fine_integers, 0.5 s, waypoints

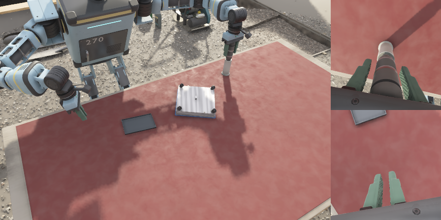R 520 -245 122, 11 24 -96, 96 -27 5, 13. L 434 594 144, 1 0 -100, 5 -100 0, 53. Base. Camera 1362 -310 909, -63 34 -70, 47 88 1
52001,-24521,12249,-23878,-18123,-3606,1300,43411,59433,14391,31369,815,165,5343,0,0,0

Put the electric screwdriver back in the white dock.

52011,-24515,12246,-23874,-18121,-3610,1300,43410,59440,15592,31364,813,130,6243,15,9,0
